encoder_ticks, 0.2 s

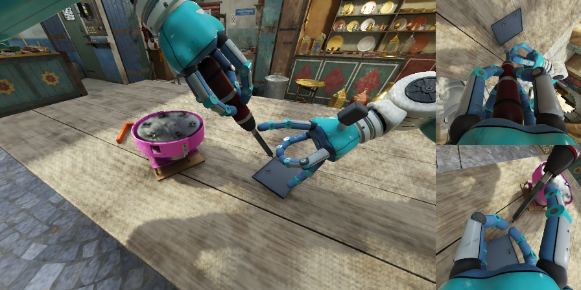R joints 27 35 -33 99 94 -68 40, 398 -83 123, -10 84 -53, 98 1 -18, 6, tips 0 -9 111, 75 0 122, 0 10 111, -75 0 122. L joints 57 39 -50 118 -105 70 63, 391 14 239, 7 -61 -79, 94 -21 25, 23, tips 0 19 122, 19 0 122, 0 -18 122, -16 0 122. Torso joints 474. Base. Head 7 37. Camera 163 11 322, 79 10 -60, 13 -99 0
2360,2450,1669,3176,3115,1276,2508,6,0,-9,111,75,0,122,0,10,111,-75,0,122,2701,2490,1479,3387,857,2846,2765,23,0,19,122,19,0,122,0,-18,122,-16,0,122,474,0,0,2048,2130,2465

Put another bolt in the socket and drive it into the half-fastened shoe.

2357,2473,1682,3174,3131,1260,2496,8,0,-10,111,88,0,115,0,11,111,-87,0,116,2692,2521,1497,3406,881,2849,2753,8,1,-6,107,-17,1,96,6,15,99,15,1,101,474,0,0,2048,2129,2465
